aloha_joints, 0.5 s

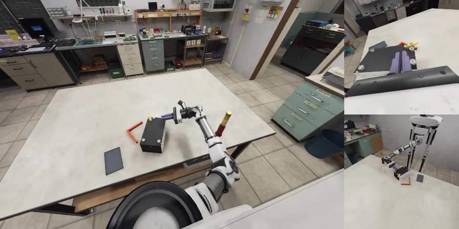R joints 77 54 -78 79 -52 79 -84, 755 -119 137, 26 93 -25, 96 -26 0, 6. Torso joints 680. Base. Head -17 47. Camera 246 -23 712, 66 -20 -73, -29 -96 0
[1.347, 0.946, -1.365, 1.382, -0.916, 1.375, -1.463, 0.05, 0.680, 0.000, 0.000, 0.000, -0.298, 0.813]

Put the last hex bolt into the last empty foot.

[1.260, 0.967, -1.331, 1.256, -0.897, 1.395, -1.514, 0.00, 0.680, 0.000, 0.000, 0.000, -0.296, 0.813]
